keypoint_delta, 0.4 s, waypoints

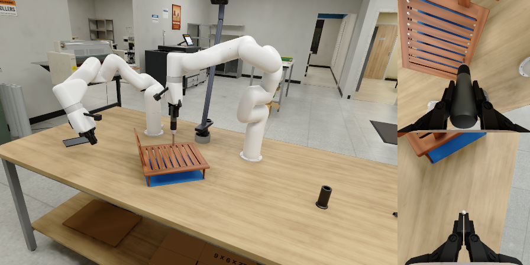R -480 502 1055, 46 88 -10, -21 0 -98, 2. L -106 379 1170, -1 100 -2, -58 1 82, 32. Camera 646, 2 38 92, 100 -5 0

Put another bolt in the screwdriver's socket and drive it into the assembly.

R512489481506496501510496509 L501504499518500476482500527
